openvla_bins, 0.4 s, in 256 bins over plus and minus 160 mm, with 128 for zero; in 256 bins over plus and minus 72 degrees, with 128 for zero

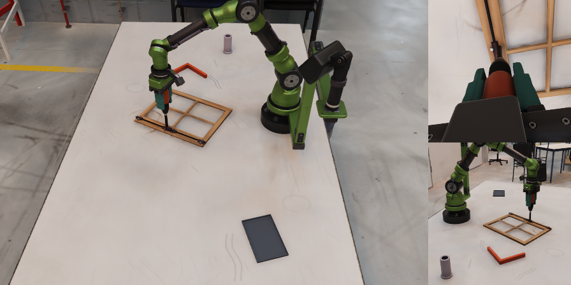R -182 -146 1473, -1 73 69, 48 -60 64, 37. Camera 1043, -1 -72 -69

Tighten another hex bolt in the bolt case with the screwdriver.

128 129 130 128 128 128 0
